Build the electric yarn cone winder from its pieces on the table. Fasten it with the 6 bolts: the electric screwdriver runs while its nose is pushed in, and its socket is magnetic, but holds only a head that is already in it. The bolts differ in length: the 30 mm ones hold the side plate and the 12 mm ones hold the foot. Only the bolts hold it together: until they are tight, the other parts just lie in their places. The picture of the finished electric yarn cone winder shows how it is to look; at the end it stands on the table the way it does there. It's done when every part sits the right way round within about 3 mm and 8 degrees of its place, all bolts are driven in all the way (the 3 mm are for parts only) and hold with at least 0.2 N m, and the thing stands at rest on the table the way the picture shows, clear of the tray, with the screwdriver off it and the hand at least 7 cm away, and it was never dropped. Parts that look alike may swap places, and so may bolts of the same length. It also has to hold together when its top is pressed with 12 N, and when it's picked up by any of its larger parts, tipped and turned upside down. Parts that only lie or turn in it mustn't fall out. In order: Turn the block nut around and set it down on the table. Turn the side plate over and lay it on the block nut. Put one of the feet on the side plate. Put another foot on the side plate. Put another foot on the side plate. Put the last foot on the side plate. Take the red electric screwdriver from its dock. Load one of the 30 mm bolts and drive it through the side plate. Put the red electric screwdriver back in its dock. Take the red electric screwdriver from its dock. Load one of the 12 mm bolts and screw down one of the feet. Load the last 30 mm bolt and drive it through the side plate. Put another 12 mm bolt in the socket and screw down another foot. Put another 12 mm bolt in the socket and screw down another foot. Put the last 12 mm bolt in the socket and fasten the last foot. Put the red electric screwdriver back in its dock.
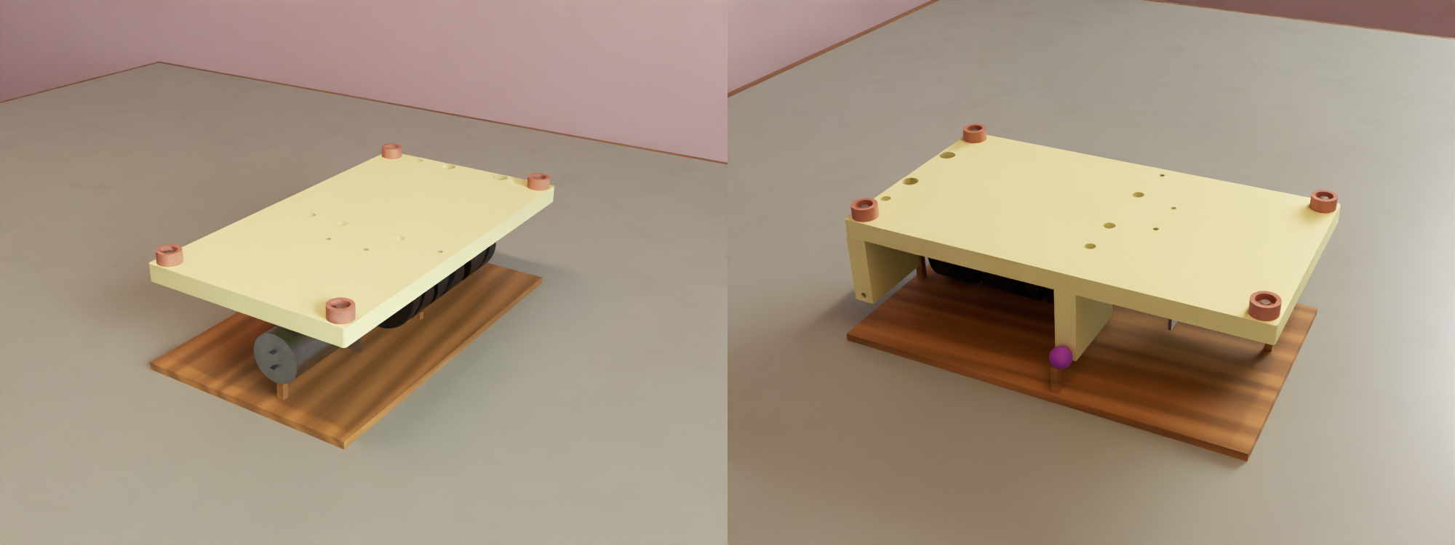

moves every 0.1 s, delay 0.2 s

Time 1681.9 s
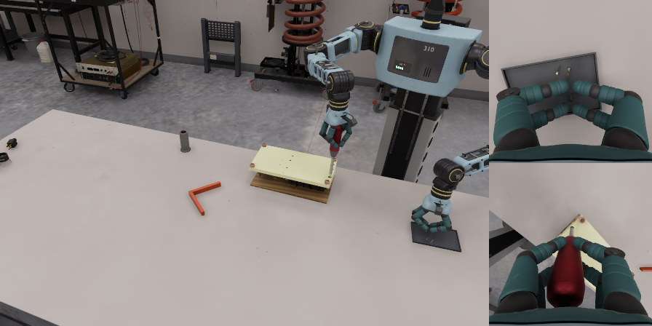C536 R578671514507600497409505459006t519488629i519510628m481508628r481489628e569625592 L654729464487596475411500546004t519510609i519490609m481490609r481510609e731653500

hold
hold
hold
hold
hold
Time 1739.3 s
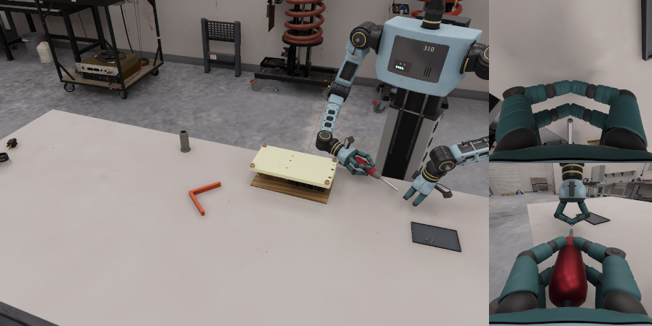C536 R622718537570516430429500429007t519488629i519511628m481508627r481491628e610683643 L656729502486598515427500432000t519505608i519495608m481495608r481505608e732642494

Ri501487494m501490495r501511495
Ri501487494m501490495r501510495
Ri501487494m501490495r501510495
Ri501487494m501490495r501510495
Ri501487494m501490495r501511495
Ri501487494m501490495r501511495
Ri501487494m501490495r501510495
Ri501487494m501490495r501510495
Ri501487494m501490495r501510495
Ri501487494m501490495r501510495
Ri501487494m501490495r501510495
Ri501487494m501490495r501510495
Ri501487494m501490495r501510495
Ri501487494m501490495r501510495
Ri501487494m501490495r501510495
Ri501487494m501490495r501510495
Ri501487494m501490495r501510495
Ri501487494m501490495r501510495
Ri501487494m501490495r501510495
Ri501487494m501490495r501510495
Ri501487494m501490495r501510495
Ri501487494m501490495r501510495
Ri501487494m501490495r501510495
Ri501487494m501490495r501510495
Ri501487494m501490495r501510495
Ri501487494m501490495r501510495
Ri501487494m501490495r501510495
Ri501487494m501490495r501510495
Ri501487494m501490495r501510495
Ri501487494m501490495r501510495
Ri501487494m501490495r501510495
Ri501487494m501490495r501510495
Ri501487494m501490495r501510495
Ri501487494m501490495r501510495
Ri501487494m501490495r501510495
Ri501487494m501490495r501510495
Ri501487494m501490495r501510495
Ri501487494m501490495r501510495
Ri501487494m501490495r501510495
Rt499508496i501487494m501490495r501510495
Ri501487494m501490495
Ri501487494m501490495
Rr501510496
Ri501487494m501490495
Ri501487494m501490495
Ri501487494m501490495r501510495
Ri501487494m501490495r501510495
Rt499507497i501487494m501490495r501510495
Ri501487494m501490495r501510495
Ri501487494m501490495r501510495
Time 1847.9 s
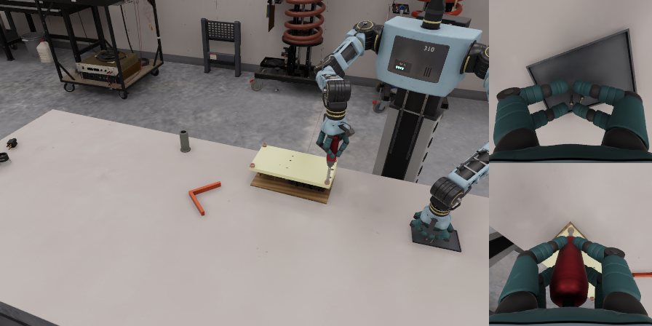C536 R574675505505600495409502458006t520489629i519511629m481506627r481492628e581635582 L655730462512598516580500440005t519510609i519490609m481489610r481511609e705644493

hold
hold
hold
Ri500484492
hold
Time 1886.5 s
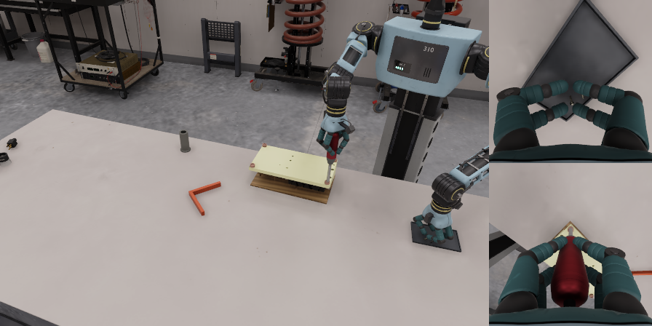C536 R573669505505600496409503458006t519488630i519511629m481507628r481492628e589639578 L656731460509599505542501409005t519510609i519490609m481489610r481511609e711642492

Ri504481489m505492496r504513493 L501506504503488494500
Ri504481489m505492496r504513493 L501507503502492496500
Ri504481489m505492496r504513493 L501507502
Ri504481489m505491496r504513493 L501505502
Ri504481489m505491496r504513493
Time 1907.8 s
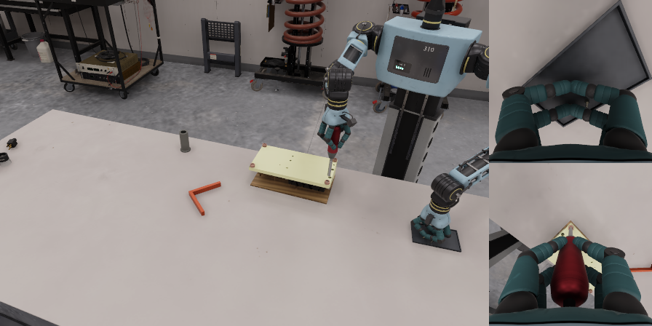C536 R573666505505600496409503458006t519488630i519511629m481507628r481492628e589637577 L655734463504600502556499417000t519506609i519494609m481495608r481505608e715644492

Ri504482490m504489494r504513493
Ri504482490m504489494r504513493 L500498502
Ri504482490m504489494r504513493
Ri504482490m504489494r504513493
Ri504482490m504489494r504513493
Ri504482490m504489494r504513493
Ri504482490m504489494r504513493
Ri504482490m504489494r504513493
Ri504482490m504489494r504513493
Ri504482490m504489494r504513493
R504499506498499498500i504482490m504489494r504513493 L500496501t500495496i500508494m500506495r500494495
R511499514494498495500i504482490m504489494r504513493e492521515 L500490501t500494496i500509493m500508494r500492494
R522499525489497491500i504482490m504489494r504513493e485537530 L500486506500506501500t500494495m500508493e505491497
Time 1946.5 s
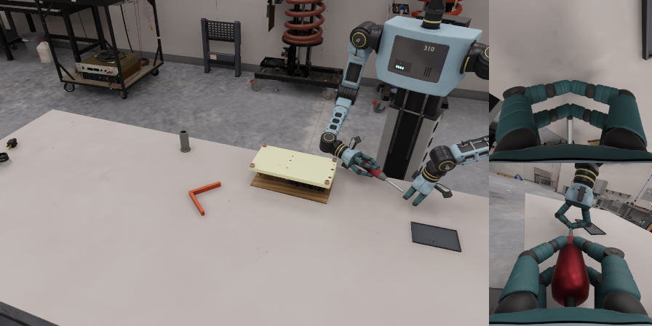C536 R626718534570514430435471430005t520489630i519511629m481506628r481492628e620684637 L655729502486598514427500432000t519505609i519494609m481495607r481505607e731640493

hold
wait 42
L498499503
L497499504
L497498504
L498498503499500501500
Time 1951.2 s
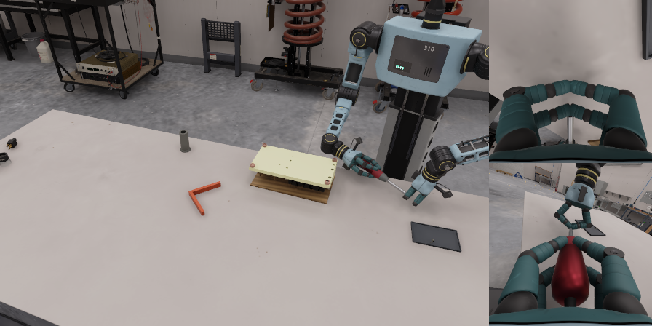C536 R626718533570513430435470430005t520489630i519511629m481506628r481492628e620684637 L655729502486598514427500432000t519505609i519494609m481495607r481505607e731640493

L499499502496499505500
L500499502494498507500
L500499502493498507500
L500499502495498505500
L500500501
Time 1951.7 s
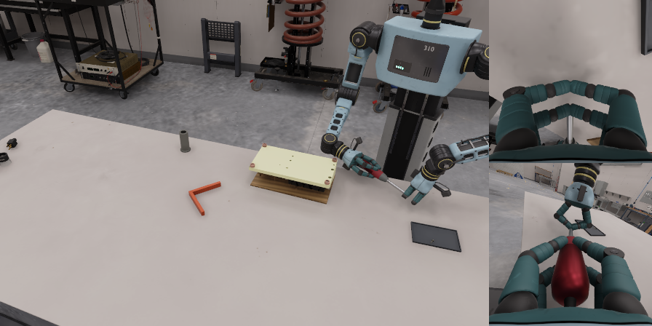C536 R626718533570513430435470430005t520489630i519511629m481506628r481492628e620684637 L654729503481598510428494431000t519505609i519494609m481495607r481505607e733640494

L499500501501500499500
L499499501504502496500
L499498500507502493500
L500498501508503491500
L500498501509503490500
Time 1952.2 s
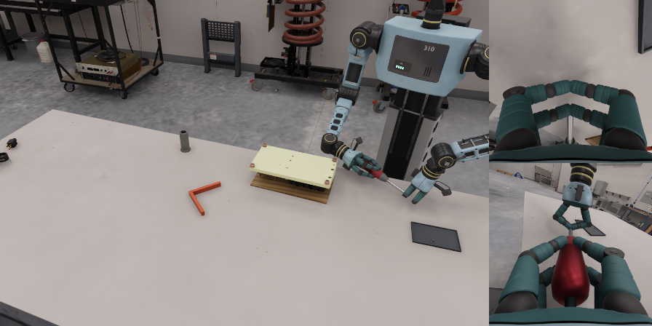C536 R626718533570514429435470430005t520489630i519511629m481506628r481492628e620684637 L654729503481598510428493431000t519505609i519494609m481495607r481505607e732640493

L501499502508503490500
L501499502507502492500
L500499502
L500499501501500499500
L499500501498499503500
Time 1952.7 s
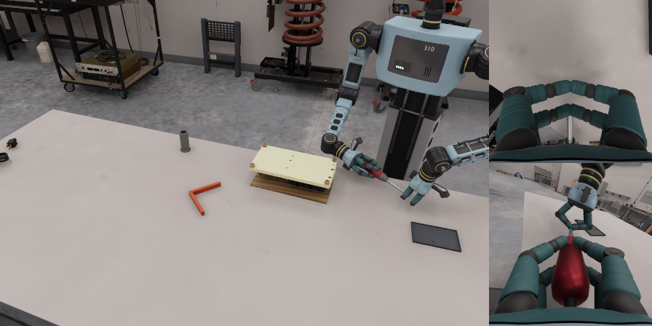C536 R626718533570513429435470430005t520489630i519511629m481506628r481492628e620684637 L655729503494598521426509434000t519505609i519494609m481495607r481505607e726641493

L499500501495499506500
L500499501492498508500
L500498502491498510500
L500498502491497510500
L500498502492497509500
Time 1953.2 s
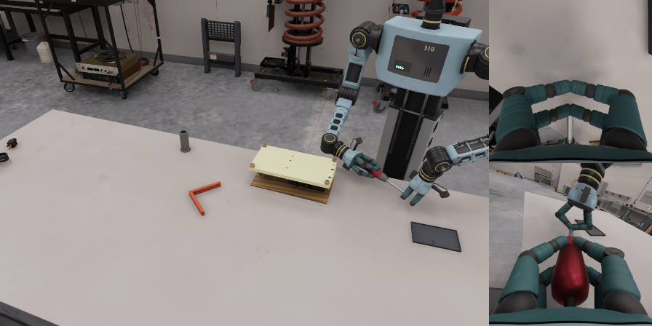C536 R626718533570513429435470430005t520489630i519511629m481506628r481492628e620684637 L654729503488598516426502432000t519505609i519494609m481495607r481505607e730640493

L500499502494498507500
Lm500507495
L500500502500500500500
L500500502503501496500
L500500501506502493500e486498495
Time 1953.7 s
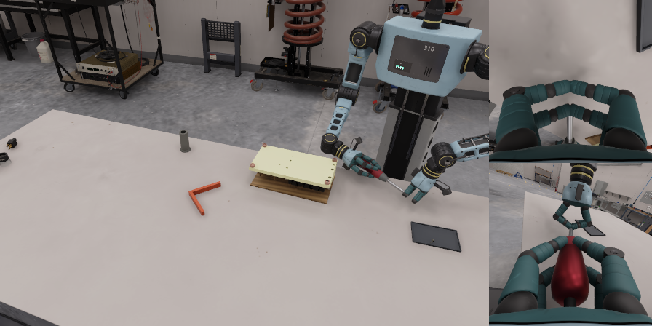C536 R626718533570513429435470430005t520489630i519511629m481506628r481492628e620684637 L654729503478597507429489431000t519505609i519494609m481495607r481505607e734640494

L499499501507502493500
hold
L499499501503501497500
L500499502
hold
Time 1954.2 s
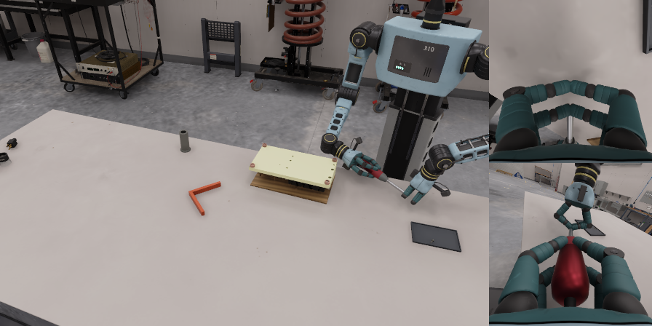C536 R626718533570514429435470430005t520489630i519511629m481506628r481492628e620685637 L654729503485598514427499432000t519505609i519494609m481495607r481505607e730639493

hold
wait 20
L501500500
L502500499
hold
hold
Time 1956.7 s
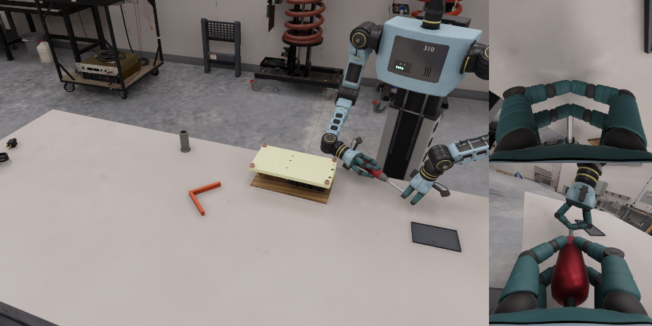C536 R626718533570513429435470430005t520489630i519511629m481506628r481492628e620685637 L654729503486598515427500432000t519505609i519494609m481495607r481505607e730639493

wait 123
L500499502r500493495
L499499502t500497497i500507495m500504497r500496497
R499498502 L499499503t500502499i500500498m500499500r500501500
L499499502t500505501i500496500m500495502r500505502
Li500495500m500494502r500506502
hold
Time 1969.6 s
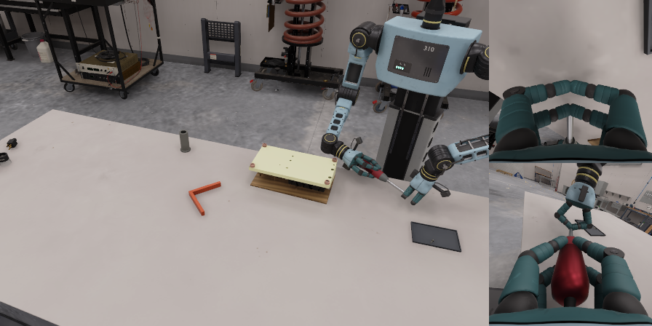C536 R626718533570514429435470430005t520489630i519511629m481506628r481492628e620685637 L654729503486598515427500432000t519507608i519494609m481495607r481505607e730639493

L501499501
R499499502 L502496500m500499500
R498497504 L502491499500499500500
R492488510 L504483496500495499500
R484477517501500501500 L505477493501488498500
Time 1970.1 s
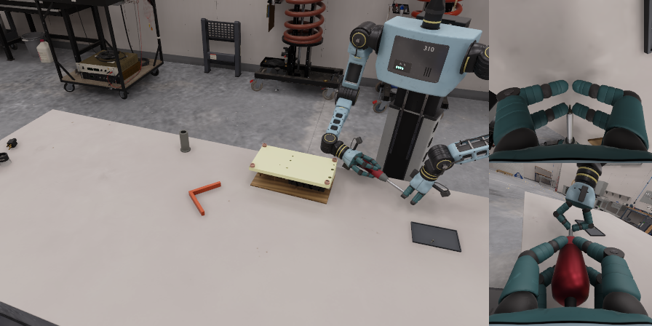C536 R626718533570513430435470430005t520489630i519511629m481506628r481492628e620685637 L654728503486598515427500432004t519510609i519489609m481489609r481510609e730639493

R473465521505500502500 L504479489501479496500
R465457522510501504500 L502485487502470495500
R459453520515501505500 L500492486503465494500
R456452518518502506500 L499496485504462494500
R454451516520503507500 L499498486504462494500
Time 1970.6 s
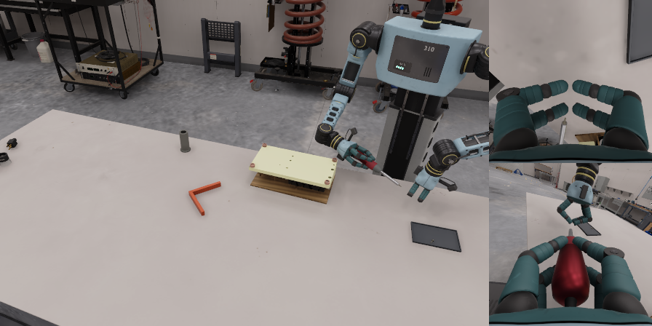C536 R617707540569521430435473429005t520489630i519511629m481506628r481492628e613683646 L656721499487598513445504416004t519510609i519489609m481489609r481510609e733636492

R452451515521504508500e456485503 L499499486503461494500
R452451515521505508500 L499499487503461494500
R452452516521505508500 L499499486503461494500
R452451516521506509500 L499499486503461494500
R452451516521506509500 L498500486503461494500
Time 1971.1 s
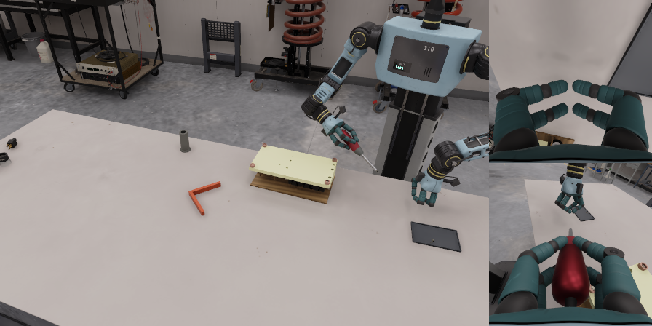C536 R598689546562546437434487426005t520489630i519511629m481506628r481492628e596676648 L655721493489599512496511401004t519510609i519489609m481489609r481510609e732637492

R451453516520507510500 L499500487503461494500e494500498
R449456515520508510500 L499500487502461495500
R445461516520509510500 L499500487502461495500
R442466517521509510500e456454489 L499500487502461495500
R441473518521509511500e457446496 L499500487502461495500
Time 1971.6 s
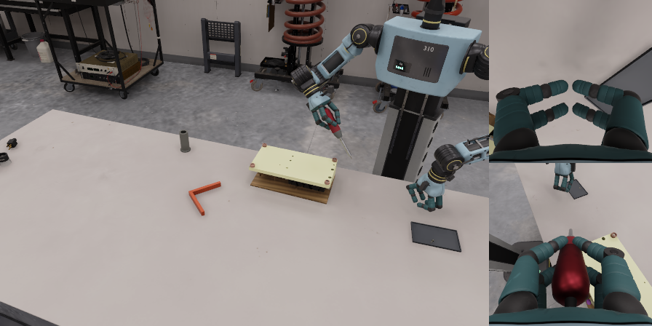C536 R579672552549570449429499430005t520489630i519511629m481506628r481492628e577665643 L655721488491599510549513414004t519510609i519489609m481489609r481510609e730637492

R439478519520509512500e462444499 L499500487502461496500
R438484520519510512500e470449498 L499500487502461496500
R436488521519510512500e476454496 L499500487502461496500
R436492521518510512500e481458493 L499500486502461496500
R435495520518510513500e485464489 L500500486502461496500
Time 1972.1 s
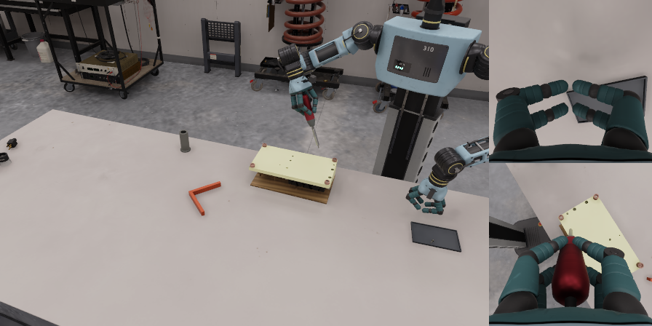C536 R554663559532589466420506440005t520489630i519511629m481506628r481492628e563645641 L654721482492599509587511452004t519510609i519489609m481489609r481510609e728638492

R436498520517510513500 L500500486501461497500
R438500519516510514500 L500501486501461497500
R446505517514509512500 L500500486501461497500
R456509514511507511500 L500500487501460497500
R472512509507505508500 L500500487501460497500
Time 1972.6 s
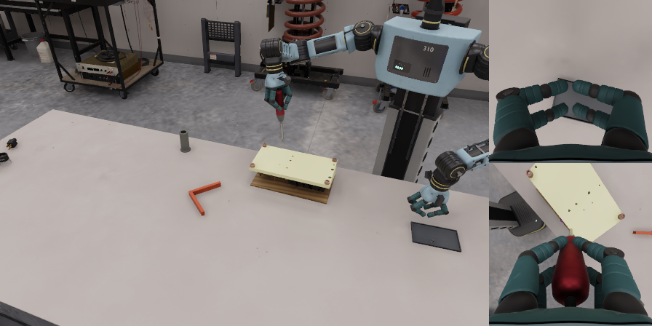C536 R528663566513598486412505452005t520489630i519511629m481506628r481492628e558634636 L654722476493600507600507504004t519510609i519489609m481489609r481510609e726639492

R487513504 L500500488501461497500
R496509502 L499499487501461498500e492500499
R500505501501500501500 L500499486501461498500
L500500486501460498500
L500500486501460498500
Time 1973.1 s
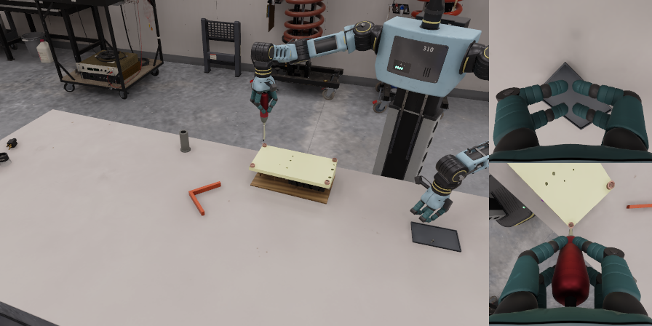C536 R518668569505600493409501458005t520489630i519511629m481506628r481492628e558634634 L653722471494600506583502556004t519510609i519489609m481489609r481510609e724640492

R502498500 L500500486500461498500
L500500486500461498500
L500500486500461498500
L500500487500460499500
L500500487500461499500
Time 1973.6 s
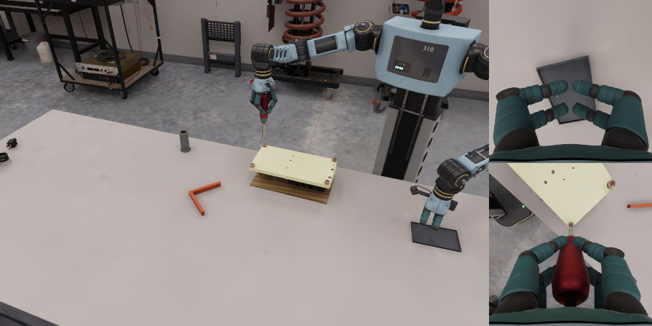C536 R518668569505600494409502458005t520489630i519511629m481506628r481492628e558634634 L652722465495600504542499591004t519510609i519489609m481489609r481510609e722641492

L500500486499461500500
L500501486499461499500e490501500
L499502487500460499500
L499503487500460499500
L500505486500461500500
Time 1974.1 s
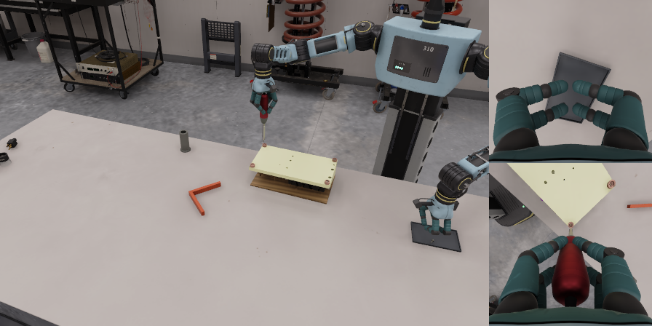C536 R519668569505600494409502458005t520489630i519511629m481506628r481492628e558634634 L652722459495600501489499599004t519510609i519489609m481489609r481510609e719642492

L500510487499465500500
L501515489499471500500
L501517494499480500500
L501516497
L501511500
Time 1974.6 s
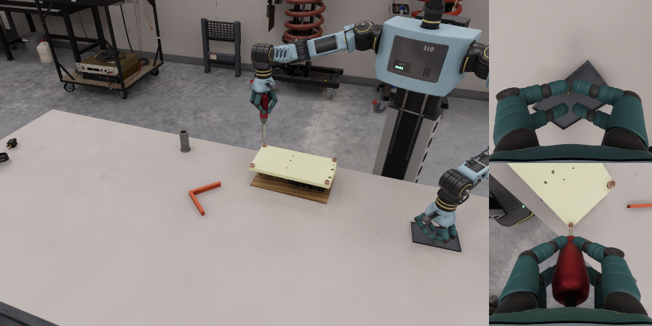C536 R518668569505600494409502458005t520489630i519511629m481506628r481492628e558634634 L651726454496600499443499582004t519510609i519489609m481489609r481510609e714645493

hold
hold
hold
hold
hold
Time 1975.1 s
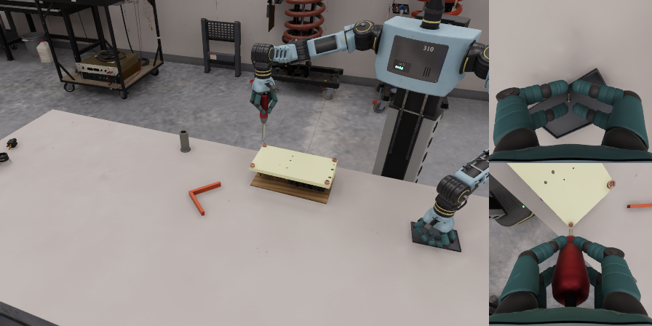C536 R518668569505600494409502458005t520489630i519511629m481506628r481492628e558634634 L651730453496600498438499579004t519510609i519489609m481489609r481510609e713646494

hold
hold
hold
hold
hold
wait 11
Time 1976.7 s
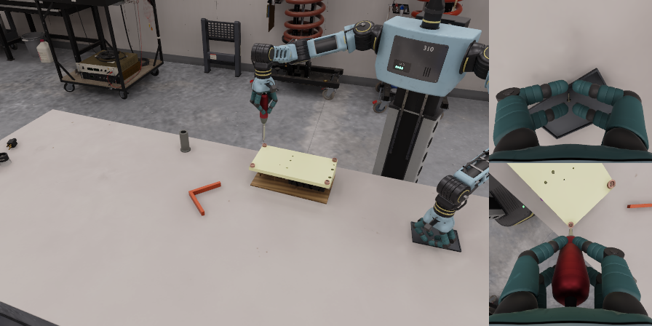C536 R518668569505600494409502458005t520489630i519511629m481506628r481492628e558634634 L651730453496600498438499579004t519510609i519489609m481489609r481510609e713646494

hold
hold
hold
hold
hold
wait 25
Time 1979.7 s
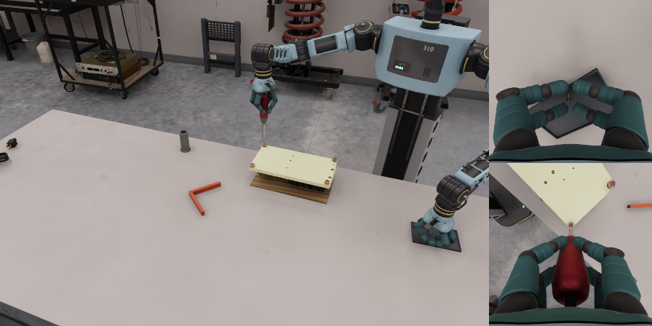C536 R518668569505600494409502458005t520489630i519511629m481506628r481492628e558634634 L651730453496600498438499579004t519510609i519489609m481489609r481510609e713646494

hold
hold
hold
hold
hold
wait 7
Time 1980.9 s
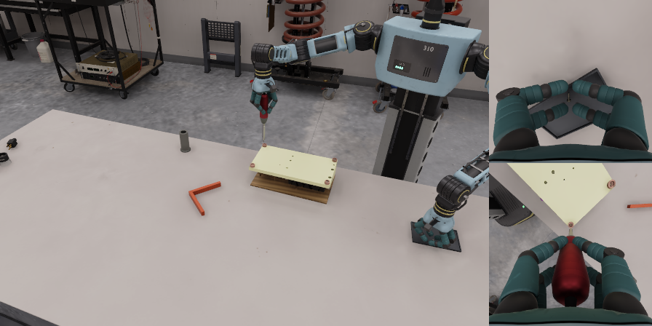C536 R518668569505600494409502458005t520489630i519511629m481506628r481492628e558634634 L651730453496600498438499579004t519510609i519489609m481489609r481510609e713646494

hold
hold
hold
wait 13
Re498491502
Re496483506
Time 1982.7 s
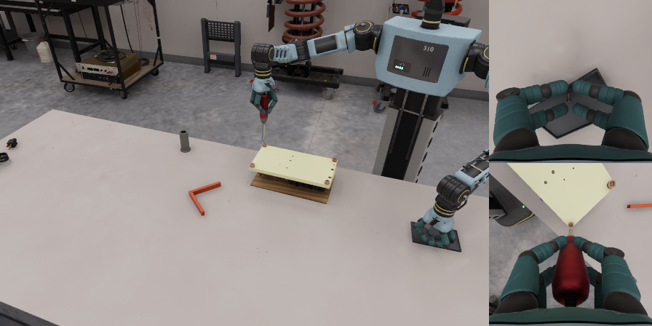C536 R518668569505600494409502458005t520489630i519511629m481506628r481492628e558634634 L651730453496600498438499579004t519510609i519489609m481489609r481510609e713646494

Re495476508 Le496498499
Re496474507
Re497473506
Re497474504
R501498501e498475503
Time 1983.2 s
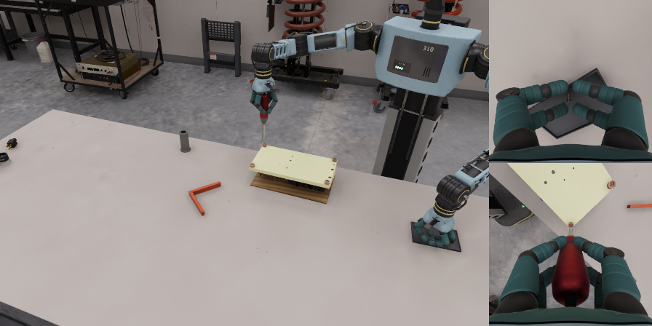C536 R519668569504600494410502457005t520489630i519511629m481506628r481492628e557625637 L651730453496600498438499579004t519510609i519489609m481489609r481510609e713646494

Re499475502 L501499500
Le496500500
Re500487500
Le498502500
L501499501500500500500
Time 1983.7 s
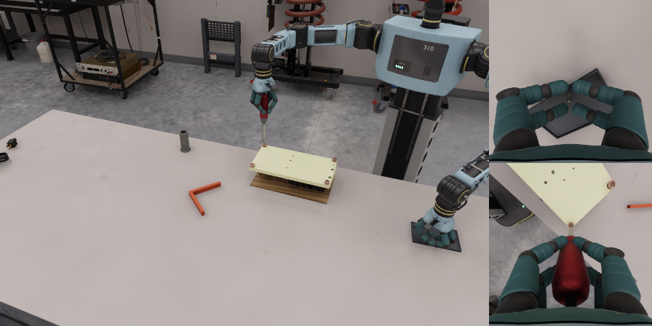C536 R519668569505600494409502458005t520489630i519511629m481506628r481492628e556617638 L651730453496600498438499579004t519510609i519489609m481489609r481510609e713645494

hold
hold
hold
hold
hold
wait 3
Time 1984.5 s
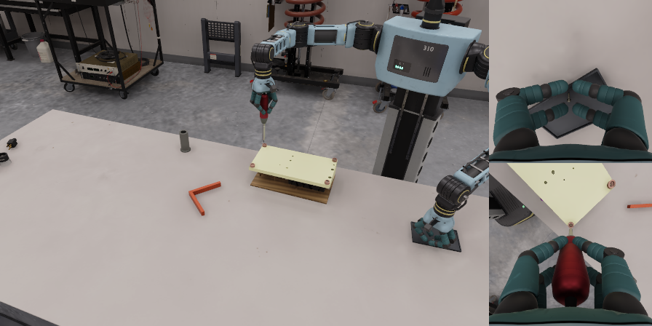C536 R518668569505600494409502458005t520489630i519511629m481506628r481492628e556617638 L651730453496600498438499579004t519510609i519489609m481489609r481510609e713646494

hold
hold
hold
hold
hold
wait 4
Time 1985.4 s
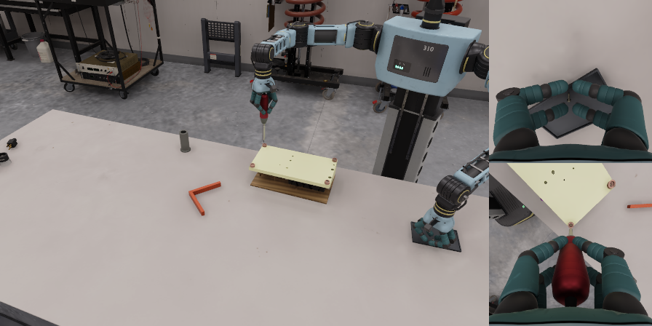C536 R518668569505600494409502458005t520489630i519511629m481506628r481492628e556617638 L651730453496600498438499579004t519510609i519489609m481489609r481510609e713646494

Rm501490495r501512494
Rm501490495r501512494
Rm501490495r501512494
Rm501490495r501512494
Rm501490495r501512494
Rm501490495r501512494
Rm501490495r501512494
Rm501490495r501512494
Rm501490495r501512494
Rm501490495r501512494
Rm501490495r501512494
Rm501490495r501512494
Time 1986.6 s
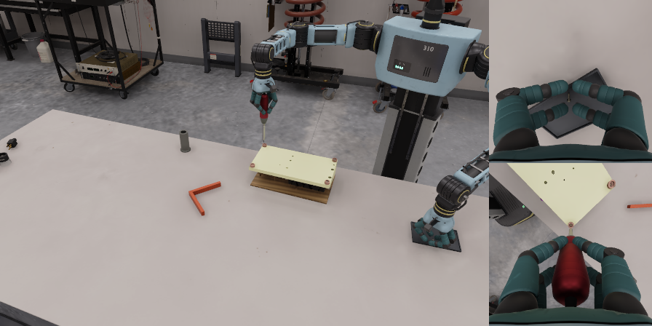C536 R518668569505600494409502458005t520489630i519511629m481506628r481492628e556617638 L651730453496600498438499579004t519510609i519489609m481489609r481510609e713646494

Rm501490495r501512494
Rm501490495r501512494
Ri501484492m501490495r501512494
Ri501484492m501490495r501512494
Rm501490495r501512494
Rm501490495r501512494
Rm501490495r501512494
Rm501490495r501512494
Rm501490495r501512494
Rm501490495r501512494
Rm501490495r501512494
Rm501490495r501512494
Rm501490495r501512494
Rm501490495r501512494
Rm501490495r501512494
Rm501490495r501512494
Rm501490495r501512494
Rm501490495r501512494
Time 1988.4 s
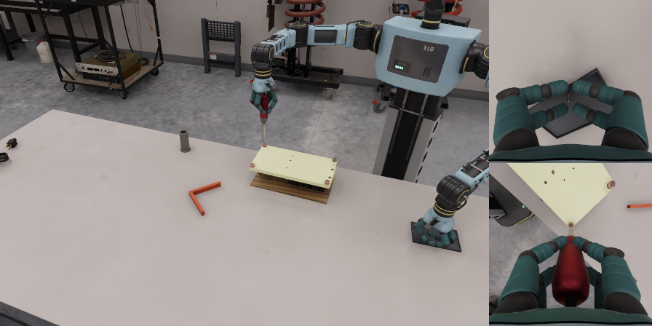C536 R518668569505600494409502458005t520489630i519510629m481506628r481492628e556617638 L651730453496600498438499579004t519510609i519489609m481489609r481510609e713646494

Rm501490495r501512494
Rm501490495r501512494
Rm501490495r501512494
Rm501490495r501512494
Ri501484492m501490495r501512494
Ri501484492m501490495r501512494
Ri501484492m501490495r501512494
Ri501484492m501490495r501512494
Ri501484492m501490495r501512494
Ri501484492m501490495r501512494
Ri501484492m501490495r501512494
Ri501484492m501490495r501512494
Ri501484492m501490495r501512494
Ri501484492m501490495r501512494
Ri501484492m501490495r501512494
Ri501484492m501490495r501512494
Ri501484492m501490495r501512494
Ri501484492m501490495r501512494
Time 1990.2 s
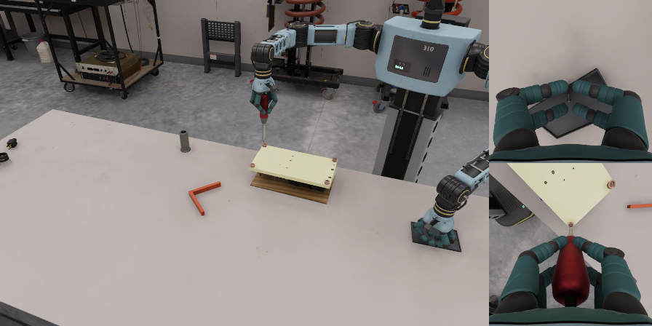C536 R518668569505600494409502458005t520489630i519510629m481506628r481492628e556617638 L651730453496600498438499579004t519510609i519489609m481489609r481510609e713646494

Ri501484492m501490495r501512494
Ri501485492m501490495r501512494
Ri501485492m501490495r501512494
Ri501484492m501490495r501512494
Ri501485492m501490495r501512494
Ri500485493
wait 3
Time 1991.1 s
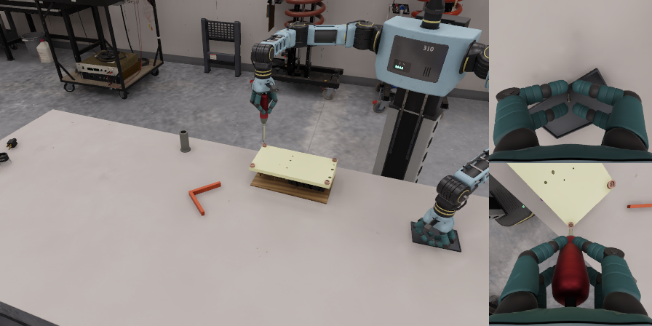C536 R518668569505600494409502458005t520489630i519510629m481506628r481492628e556617638 L651730453496600498438499579004t519510609i519489609m481489609r481510609e713646494

hold
hold
hold
hold
hold
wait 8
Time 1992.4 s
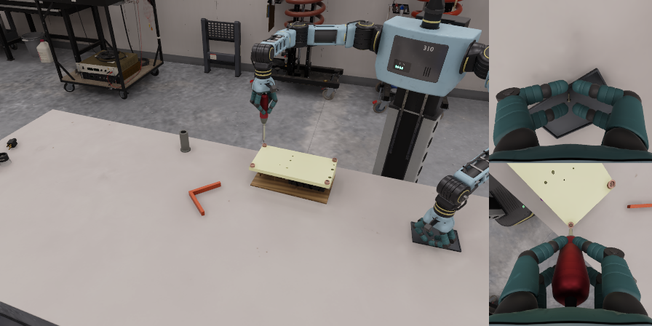C536 R518668569505600494409502458005t520489630i519510629m481506628r481492628e556617638 L651730453496600498438499579004t519510609i519489609m481489609r481510609e713646494

hold
hold
hold
hold
hold
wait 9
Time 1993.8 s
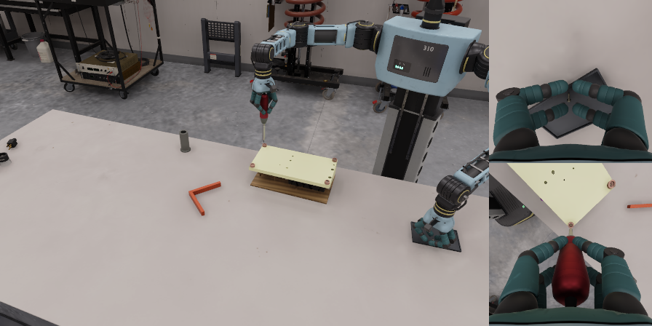C536 R518668569505600494409502458005t520489630i519510629m481506628r481492628e556617638 L651730453496600498438499579004t519510609i519489609m481489609r481510609e713646494

hold
hold
hold
hold
hold
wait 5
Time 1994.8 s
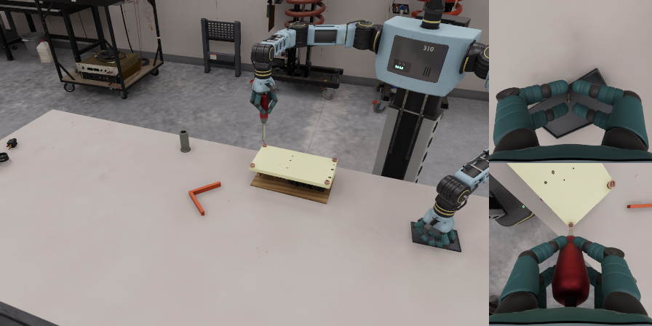C536 R518668569505600494409502458005t520489630i519510629m481506628r481492628e556617638 L651730453496600498438499579004t519510609i519489609m481489609r481510609e713646494

hold
hold
hold
hold
hold
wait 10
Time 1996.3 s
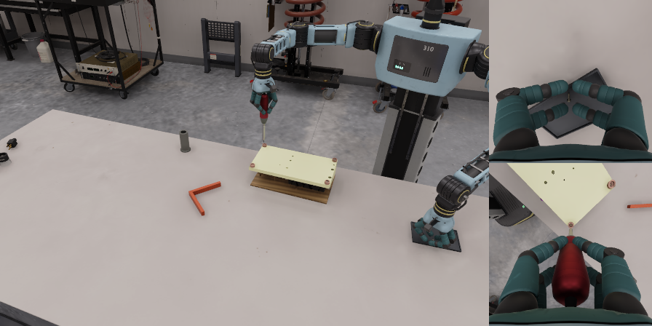C536 R518668569505600494409502458005t520489630i519510629m481506628r481492628e556617638 L651730453496600498438499579004t519510609i519489609m481489609r481510609e713646494

hold
hold
hold
hold
hold
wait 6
